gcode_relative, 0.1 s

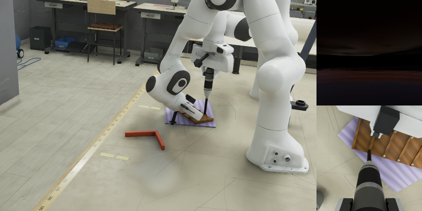R 327 71 209, 0 -1 -100, 87 -50 0, 37. L 372 110 35, -60 -56 -57, 67 -74 0, 0. Camera 202 1715 701, 19 -91 -37, -97 -23 7

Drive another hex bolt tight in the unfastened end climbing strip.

T1 G91 G1 X0.0 Y0.0 Z0.0 A0.0 B0.0 C0.0 S0.0
T2 G91 G1 X0.0 Y0.0 Z0.0 A0.0 B0.0 C0.0 S0.3
